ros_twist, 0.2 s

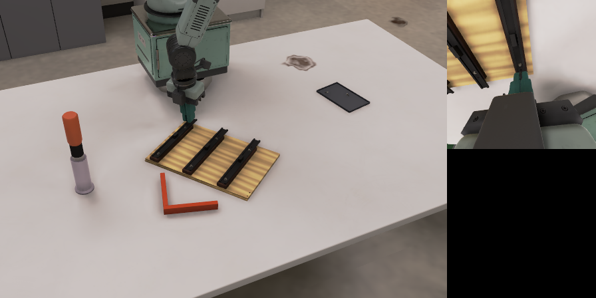R 268 -84 49, -8 10 -99, -80 -60 0, 5. Camera 1382 -508 884, -70 34 -63, 42 91 2

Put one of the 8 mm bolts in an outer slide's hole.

twist: {linear: {x: 0.000, y: -0.001, z: -0.016}, angular: {x: 0.00, y: 0.00, z: 0.00}}
gripper: {position: 0.005}
